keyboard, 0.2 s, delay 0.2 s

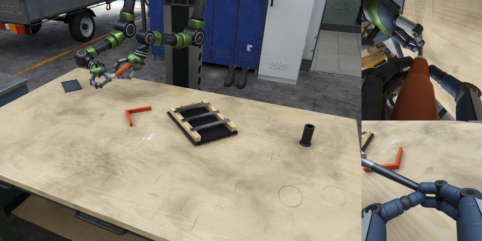R -421 673 1419, 30 45 -84, -95 3 -32, 0, tips 0 -3 128, 12 4 131, -12 4 131. L -326 604 1423, -83 56 -9, 54 74 -40, 19, tips 0 16 144, 12 -22 146, -12 -18 146. Base. Camera 764, 0 53 85, 100 0 0

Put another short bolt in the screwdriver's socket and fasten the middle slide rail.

R> thumb 0 4 -2 index 0 -3 -1 middle 0 -3 -1 L> k4 e3 x15
